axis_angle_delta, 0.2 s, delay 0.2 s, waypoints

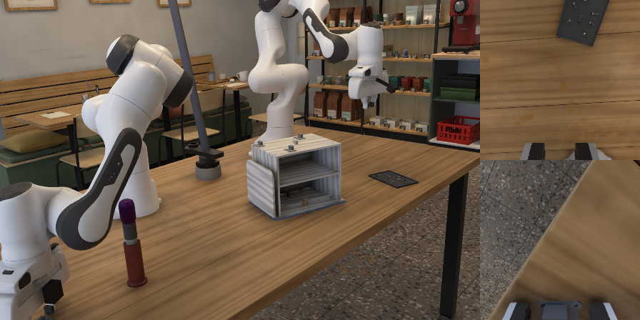R 425 -818 774, 0 0 -100, -56 83 0, 48. L 431 439 1008, 0 0 -100, -7 -100 0, 24. Camera 1325 -1063 1343, -70 65 -30, 69 72 -6

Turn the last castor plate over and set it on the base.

right position: 0.0 0.0 2.2; rotation: 0.00 -0.01 1.00 10.3; gripper: 2.0
left position: 0.0 0.0 0.0; rotation: 0.18 0.36 -0.91 0.2
